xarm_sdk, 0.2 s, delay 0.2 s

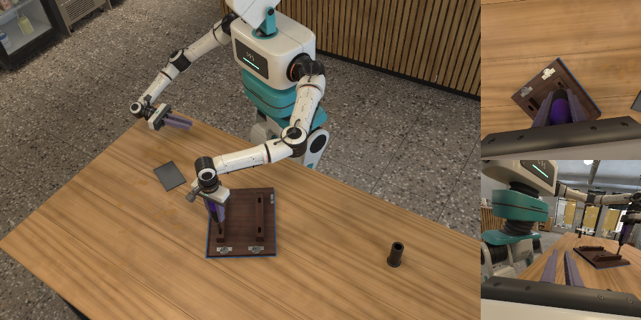R 400 -161 142, -50 86 -7, 87 50 1, 17. L 582 324 148, 0 0 -100, 37 -93 0, 31. Base. Camera 974 1223 1479, -34 -59 -74, -80 59 -10
right.set_servo_cartesian([399.9, -161.5, 141.6, 175.2, -86.1, 124.7])
right.set_gripper_position(111)
left.set_servo_cartesian([582.1, 323.6, 148.0, -179.8, -0.1, 21.6])
left.set_gripper_position(207)
base.move(0.0, 0.0, 0.0)

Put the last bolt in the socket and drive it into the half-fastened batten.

right.set_servo_cartesian([400.1, -161.5, 141.5, 175.8, -86.2, 124.1])
left.set_servo_cartesian([582.3, 323.7, 142.3, -180.1, 0.1, 21.6])
left.set_gripper_position(157)
